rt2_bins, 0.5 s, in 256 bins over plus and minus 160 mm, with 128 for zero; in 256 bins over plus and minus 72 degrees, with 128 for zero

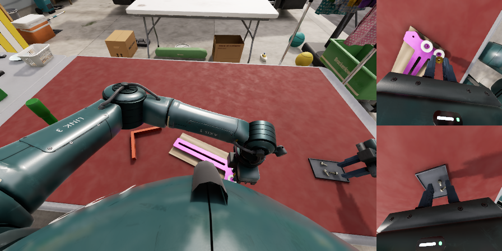R 376 -516 801, 4 24 -97, -99 13 0, 30. L 310 -129 832, 0 0 -100, -100 0 0, 18. Base. Camera 105 7 1319, 63 6 -78, 10 -100 0

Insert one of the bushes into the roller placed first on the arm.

0 128 128 128 128 128 128 185 128 129 120 128 128 128 234 128 128 128
